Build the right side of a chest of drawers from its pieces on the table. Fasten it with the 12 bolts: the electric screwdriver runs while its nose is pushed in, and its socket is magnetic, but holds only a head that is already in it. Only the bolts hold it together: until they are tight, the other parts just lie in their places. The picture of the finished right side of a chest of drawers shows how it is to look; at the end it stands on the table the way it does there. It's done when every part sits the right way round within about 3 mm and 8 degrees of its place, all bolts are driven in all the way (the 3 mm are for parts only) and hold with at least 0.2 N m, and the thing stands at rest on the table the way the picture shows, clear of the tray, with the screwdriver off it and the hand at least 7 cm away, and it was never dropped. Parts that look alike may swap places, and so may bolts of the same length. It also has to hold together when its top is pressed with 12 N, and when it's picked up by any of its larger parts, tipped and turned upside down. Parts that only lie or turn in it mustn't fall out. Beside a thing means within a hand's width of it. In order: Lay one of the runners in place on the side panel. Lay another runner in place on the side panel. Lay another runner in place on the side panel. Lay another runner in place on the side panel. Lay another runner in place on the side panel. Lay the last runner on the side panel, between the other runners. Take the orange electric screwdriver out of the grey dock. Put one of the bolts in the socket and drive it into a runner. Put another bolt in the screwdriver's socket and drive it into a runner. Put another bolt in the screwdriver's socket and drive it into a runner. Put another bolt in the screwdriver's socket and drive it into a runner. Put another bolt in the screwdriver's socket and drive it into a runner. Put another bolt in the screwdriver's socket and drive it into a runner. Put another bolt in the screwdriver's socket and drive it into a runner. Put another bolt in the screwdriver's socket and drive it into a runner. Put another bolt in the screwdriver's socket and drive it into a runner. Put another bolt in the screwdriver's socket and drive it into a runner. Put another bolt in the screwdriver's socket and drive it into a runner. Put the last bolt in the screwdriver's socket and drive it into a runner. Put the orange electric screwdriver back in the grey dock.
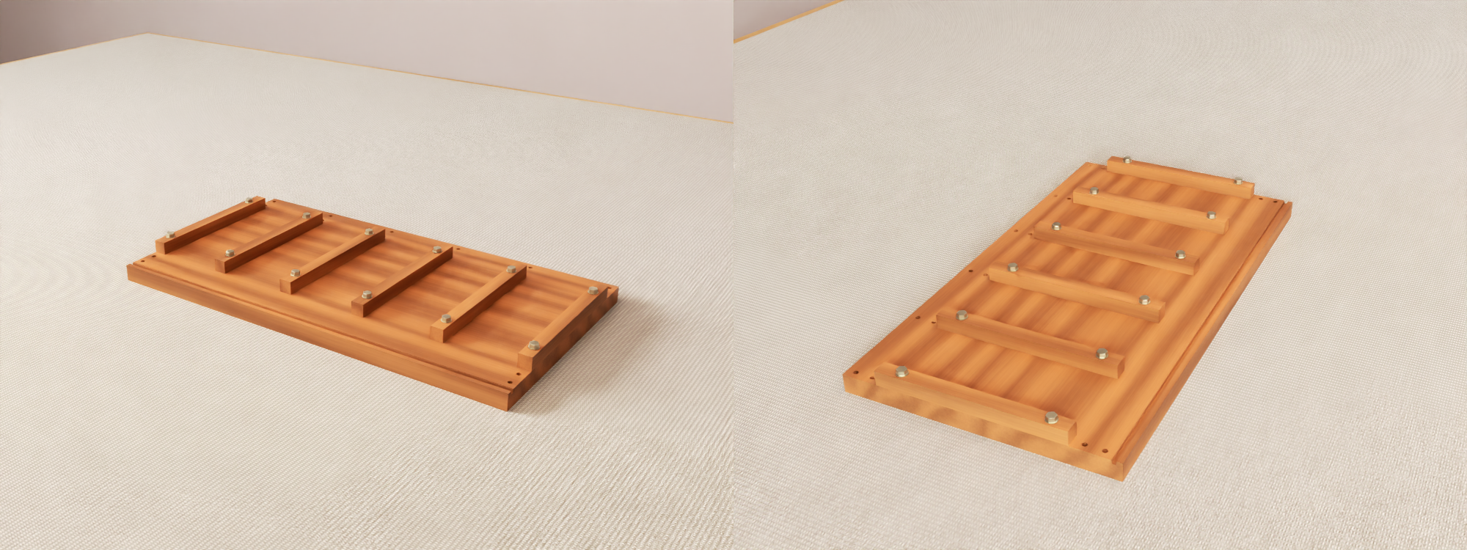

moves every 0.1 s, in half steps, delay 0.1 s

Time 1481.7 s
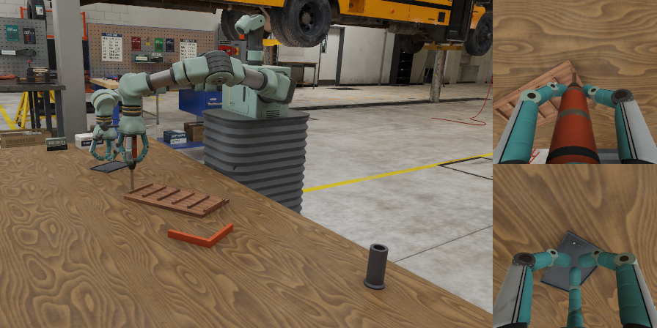C515 R361617657500600500411500545013t500485632i513507632m488507632e388546721 L406596585497600499411498545025t500520645i517490645m482490645e476518590

Lt499475486
Lt499475486
Lt499475486
Lt499475485
L504508500t499475485
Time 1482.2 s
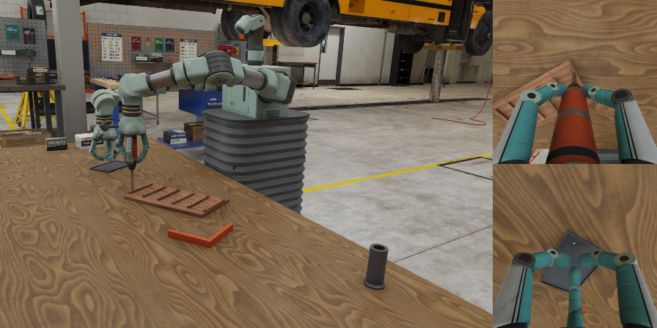C515 R361617657500600500411500545013t500485632i513507632m488507632e388546721 L406596585497600499411498545025t500520645i517490645m482490645e476518590

Lt499475485
Lt499475486
Lt499475486
L504508500t499475485
Lt499475485
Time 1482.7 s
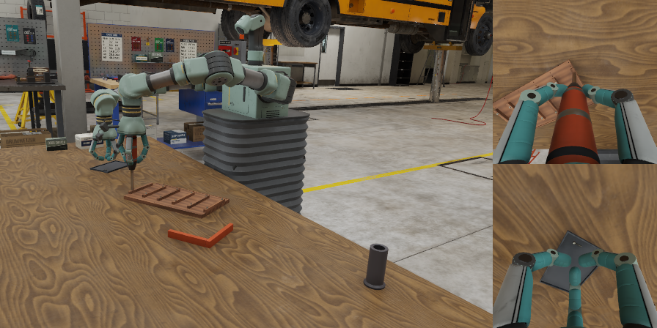C515 R361617657500600500411500545013t500485632i513507632m488507632e388546721 L406596585497600499411498545025t500520645i517490645m482490645e476518590

L504510502t499475485
Lt499475486
Lt499475486
Lt499475486
Lt499475485
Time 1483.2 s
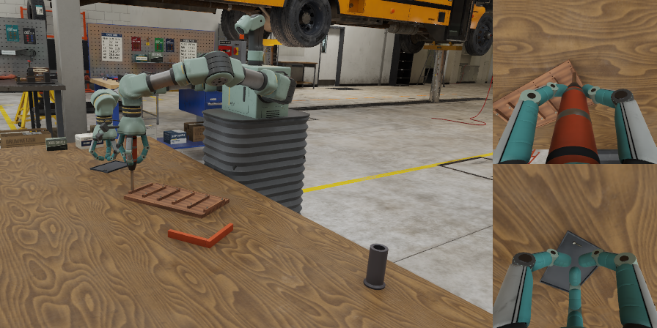C515 R361617657500600500411500545013t500485632i513507632m488507632e388546721 L406597585497600499411498545025t500520645i517490645m482490645e476519590

Lt499475485
Lt499475485
L504508502t499475486i466521471m539515470
Lt499475486m540514469
Lt499475486i466522471
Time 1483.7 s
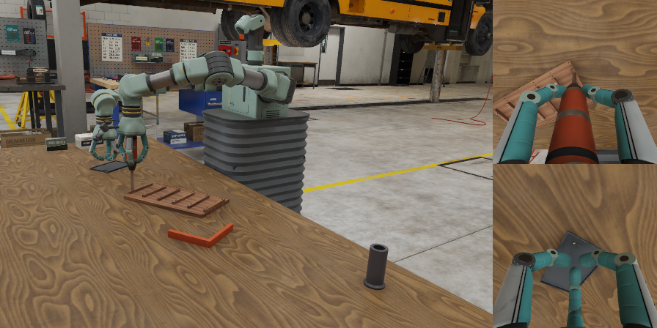C515 R361617657500600500411500545013t500485632i513507632m488507632e388546721 L406597585497600498410498544025t500520645i516488645m481491645e476519590

Lt499475485i466522470
Lt499475485
Lt499475486
Lt499475486i466523470m540514469
Lt499475486
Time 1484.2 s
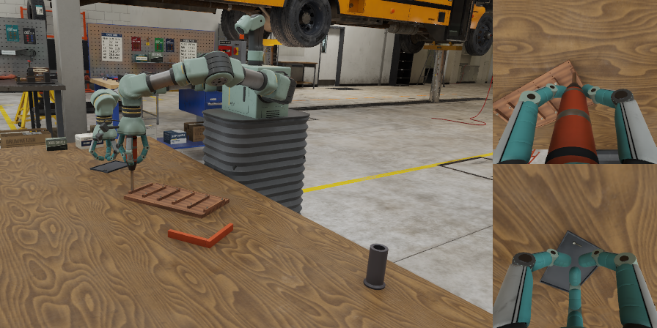C515 R361617657500600500411500545013t500485632i513507632m488507632e388546721 L406597585497600499410498544025t500520645i516488645m481491645e476519590

L504504502t499475486i467523470
L504496502t499475486
L504492500502500500500t498475486m540513469
L506492497504500502500t498475486
L509496493510500505500t498475486i467524470
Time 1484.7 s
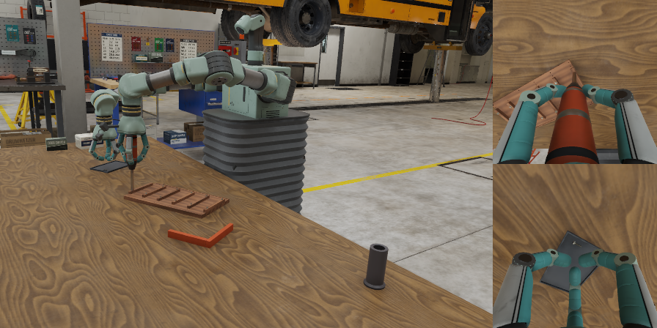C515 R361617657500600500411500545013t500485632i513507632m488507632e388546721 L406596585497600499410498545025t500520645i516488645m482491645e476518590

L513496487513500507500t498475486
L516498483517500512500t498475485
L518498481519500514500t498475485
L518500479521500514500t498475485m540513469
L518500479521500514500t498475485
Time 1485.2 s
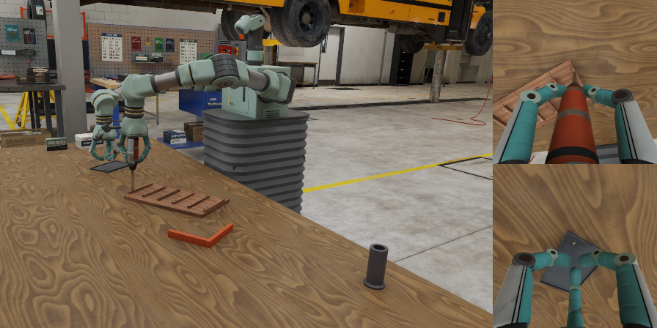C515 R361617657500600500411500545013t500485632i513507632m488507632e388546721 L407596582491599509411488544025t500521645i517489645m482491645e481520586

L516500479521502514500t498475485
L518502479521502514500t498475485m540513469
L516502479521500514500t498475485
L516500481519500514500t498475485
L513500485517500512500t498475485
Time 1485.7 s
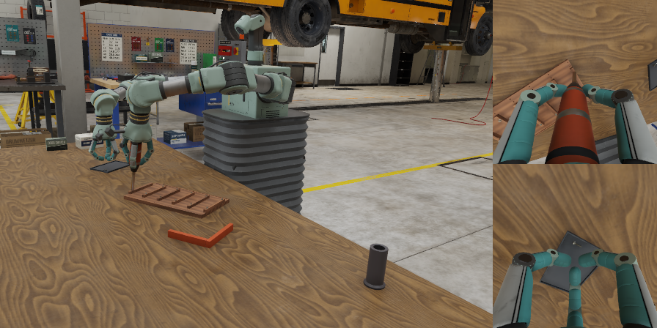C515 R361617657500600500411500545013t500485632i513507632m488507632e388546721 L410597578482596523413474541025t500521645i517489645m482490645e488525580

L511498487513500509500t498475485
L509492491511500507500t498475485m540513469
L509488493507500507500t498475485
L506478497506500505500t498475485
L506470501t498475485i466523469
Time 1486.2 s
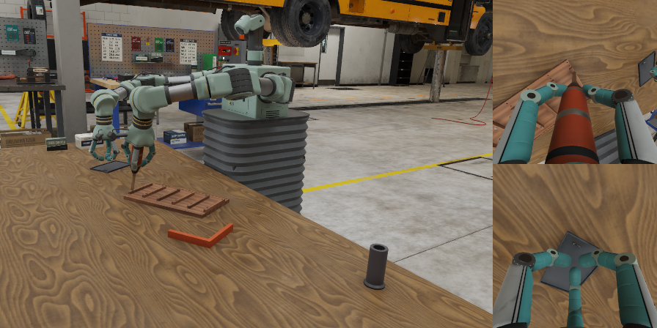C515 R361617657500600500411500545013t500485632i513507632m488507632e388546721 L411597576477592531415466539025t500521645i518490645m483489645e492528577

L504464502t498475485
L502462502t498475485
L502464502t498475485
L502470504t498475485
L504478504t498475485i464521469
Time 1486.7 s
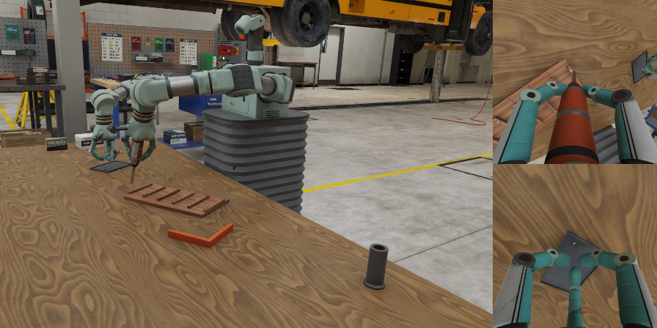C515 R361617657500600500411500545013t500485632i513507632m488507632e388546721 L411591576476592532415464538025t500521645i519491645m484489645e493526576

Lt499475485m537515470
Lt499475485
L502494502t499475485
Lt499475485
Lt499475485m537516470
Lt499475485
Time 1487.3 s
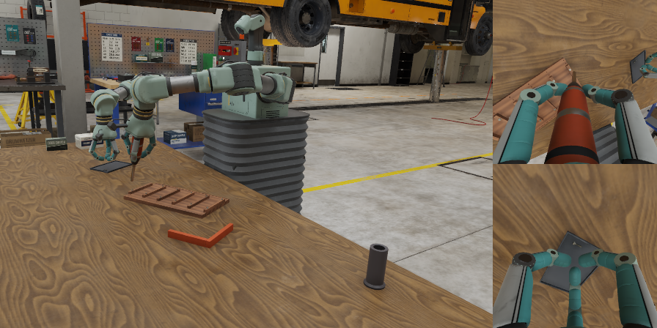C515 R361617657500600500411500545013t500485632i513507632m488507632e388546721 L411589576476592532415464538025t500521645i519491645m484489645e493525577

Lt499475485
Lt499475485i463520469
Lt499475485
Lt499475485
Lt499475485
Lt499475485
Lt499475485m537517470
Lt499475485
Lt499475485
Lt499475485
Lt499475485m536517470
Lt499475485i463519469
Lt499475485
Lt499475485
Lt499475485
Lt499475485
Lt499475485
Lt499475485
Lt499475485
Lt499475485
Lt499475485
Lt499475485m536518470
Lt499475485
Lt499475485
Lt499475485
Lt499475485
Lt499475485i462518468
Lt499475485
Li462518469
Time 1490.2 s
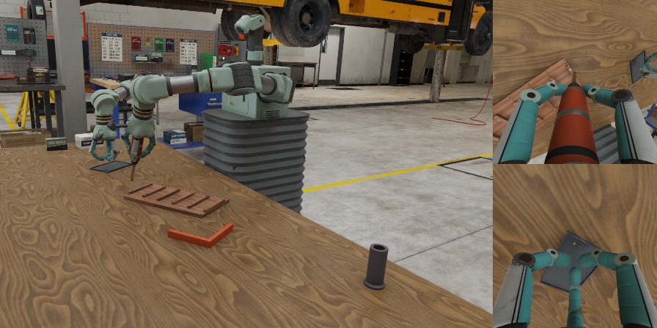C515 R361617657500600500411500545013t500485632i513507632m488507632e388546721 L411589576476592532415464538025t500521645i518491645m483489645e493525577

hold
hold
hold
hold
hold
hold
hold
hold
hold
hold
Lm535518471
hold
hold
hold
hold
hold
hold
hold
hold
Li462517468
hold
Lm535519471
hold
hold
hold
hold
hold
hold
hold
hold
hold
hold
hold
hold
hold
hold
hold
hold
hold
Li461517468
hold
hold
hold
hold
hold
hold
hold
hold
hold
hold
hold
Lt500475486
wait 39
Lm535519471
hold
hold
hold
hold
hold
hold
hold
hold
hold
hold
hold
hold
hold
hold
hold
Li461517467
hold
hold
hold
hold
hold
hold
hold
hold
hold
hold
hold
hold
hold
hold
hold
hold
hold
hold
hold
hold
hold
hold
hold
hold
Lt501475486
Lt501475486
Lt501475486
Lt501475486
Lt501475486
Lt501475486
Lt501475486
Lt501475486
Lt501475486
Lt501475486
Lt501475486
Lt501475486
Lt501475486
Lt501475486
Lt501475486
Lt501475486
Lt501475486
Lt501475486
Lt501475486
Lt501475486
Lt501475486
Lt501475486
R502498502 Lt501475486
R502500500 Lt501475486
R502508496500502500500 Lt501475486
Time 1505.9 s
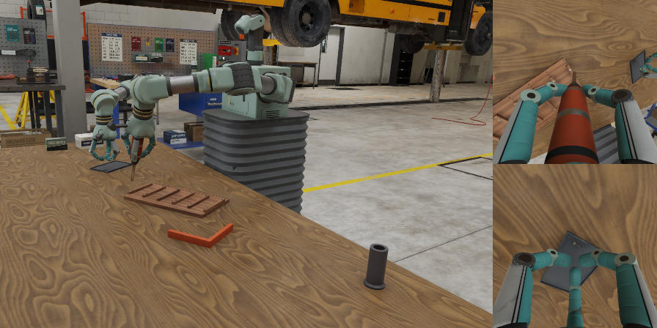C515 R361617657500600500411500545013t500485632i513507632m488507632e388546721 L411589576476592532415464538025t500520645i518490645m483490645e493525577

R503522490500504500500 Lt501475486
R503534484500506500500 Lt501475486
R503540484500506500500 Lt501475486
R505538486500506500500 Lt501475486
R505530494 Lt501475486
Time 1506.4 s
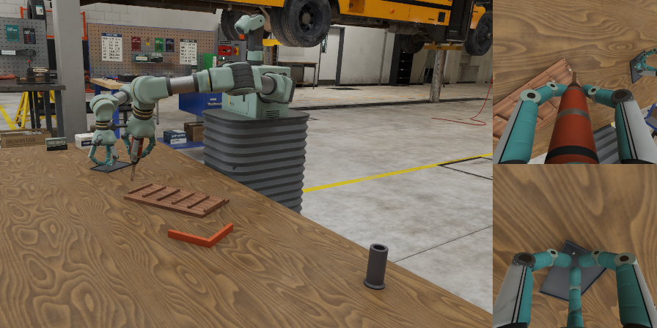C515 R361623654500600501412500547013t500485632i513507632m488507632e390549718 L411589576476592532415464538025t500520645i518490645m483490645e493525577

R504520498 Lt501475486
Lt501475486
Rt500501500 Lt501475486
Rt500503498i497498498m503498498 Lt501475486
R502498502t500505497i494496496m506497496 Lt501475486
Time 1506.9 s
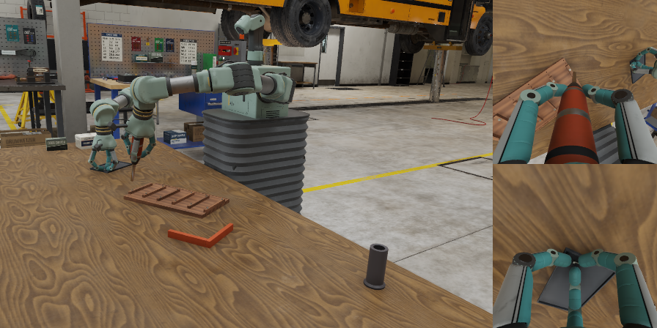C515 R362626653500600501412500548013t500486632i513507632m488507632e391552716 L411589576476592532415464539025t500520645i518490645m483490645e493525577

Rt500505497i493496496m507496496 Lt501475486m534519472
Lt501475486
Rt500502500i497498499m503498499 Lt501475486
Ri498500500m501499500 Lt501475486
Rt500502500i497499499m503498499 Lt501475486
Rt500503499i496499498m504498498 Lt501475486
Ri496498498 Lt501475486i461517466
Lt501475486
Rt500503499i495498498m505498498 Lt501475486
Lt501475486
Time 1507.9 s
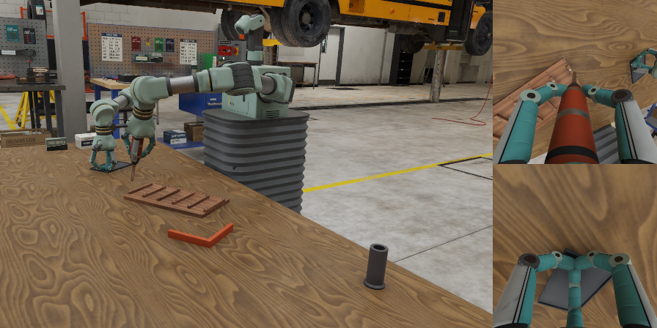C515 R362627653500600501412500548000t500492630i507503630m493504630e391552716 L411589576476592532415464538025t500520645i518490645m483490645e493525577

Lt501475486
Rt500504498i495498497m505497497 Lt501475486
Ri494498497 Lt501475486
Lt501475486
Rm506497497 Lt501475486
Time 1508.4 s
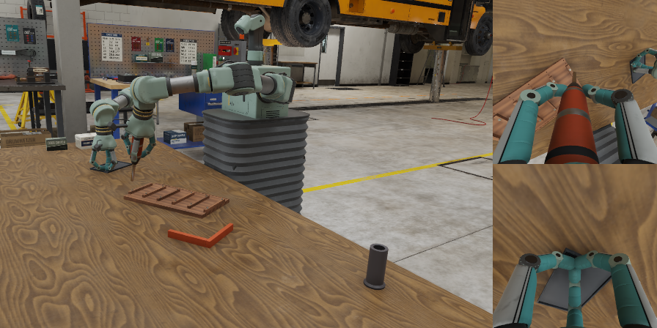C515 R362627653500600501412500548000t500492631i507503631m493504631e391552716 L411589576476592532415464538025t500520645i518490645m483490645e493525577

Lt501476486
Lt501476486
Rm506497496 Lt501475486
Lt501475486
Lt501475486
R504498504 Lt501476486
R507500511 Lt501476486i461518466
R510500519 Lt501476486
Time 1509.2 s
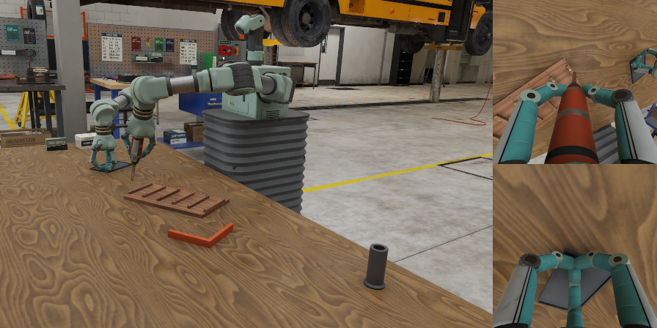C515 R362626653500600501412500548000t500492631i507503631m493504631e391552716 L411589576476592532415464538025t500521645i518490645m483490645e493525577

R512502525m505497497 Lt501475486
R512502527t500503499i496499498m504498498 Lt501475486
R512502525t500502499m503498498 Lt501475486
R512500525 Lt501476486
Rt500503498i496498498m504498497 Lt501476486
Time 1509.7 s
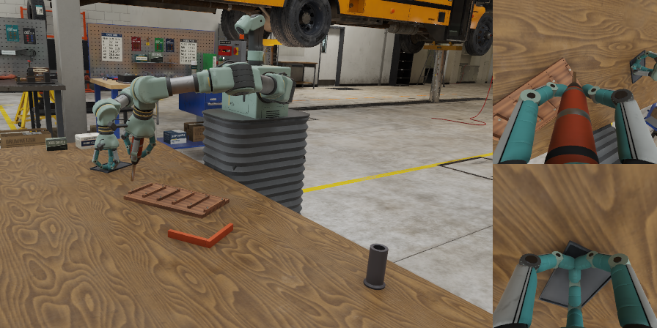C515 R363627656500600500412500548000t500492632i506503631m494503631e389552720 L411589576476592532415464538025t500521645i518490645m483490645e493525577

Lt501476486
Rt500500499i499500499m501500499 Lt501475486
Rt500496500i504503501m497502500 Lt501475486
Rt500493501i506504502m494504501 Lt501476486
R502500502500500502500i506504502 Lt501476486
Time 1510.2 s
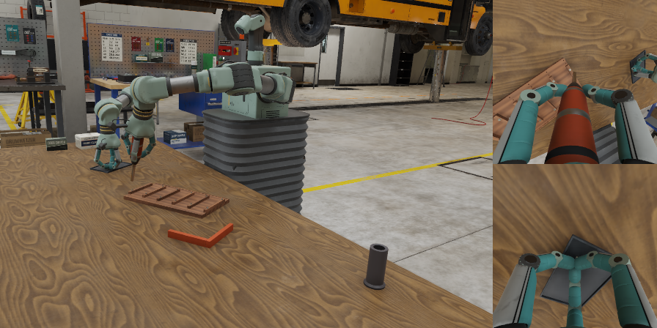C515 R364627658500600500412500548001t500491631i507504630m493504631e389552723 L411589576476592532415464538025t500521645i518490645m483490645e493525577

R502500502i506504503 Lt501476486
Ri506504503m498501501 Lt501476486
R502498504i506503504 Lt501476486m535518472
R502494504500498500500i505503504 Lt501476486
R500486504500492500500i505503504 Lt501476486
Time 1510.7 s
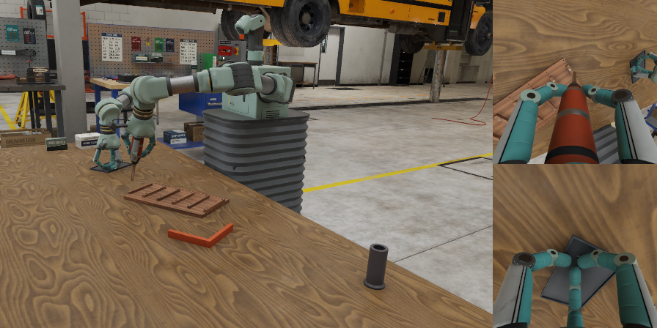C515 R364627658499600500412499548013t500485632i512507630m488507632e388552723 L411589576476592532415464539025t500521645i518490645m483490645e493525577

R500480502500480500500i502501502 Lt501476486
R496474504500454500500i498499499 Lt501476486
R494478503500424500500 Lt501476486
R490482505500400500500 Lt501476486
R488488505498386500500 Lt501476486
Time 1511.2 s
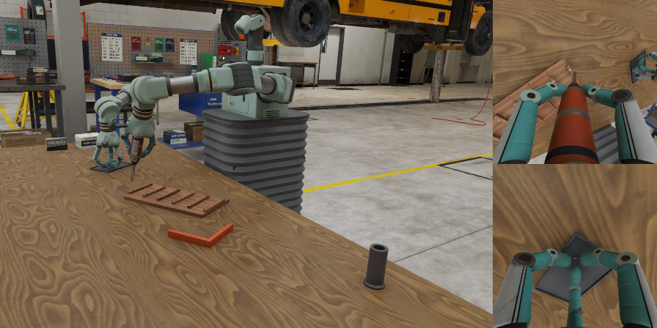C515 R364624659499600501407499536015t500485632i515509634m487507632e388549723 L411589576476592532415464539025t500521645i518490645m483490645e493525577

R487490507500384500500 Lt501476486
R489492507500392500500 Lt501476486
R492492505500416500500 Lt501476486
R498494504500444500500 Lt501476486
Lt501476486
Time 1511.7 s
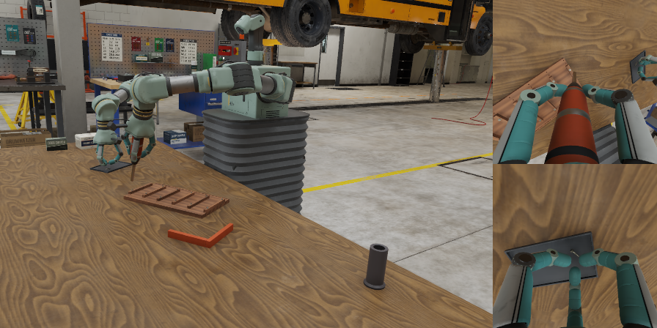C515 R361622659499600500408500460014t500485632i514508633m487507632e388546723 L411589576476592532415464538025t500521645i518490645m483490645e493525577

R502496502500488500500 Lt501476486
Lt501476486
Lt501476486
Lt501476486
Lt501476486
Lt501476486
Lt501476486
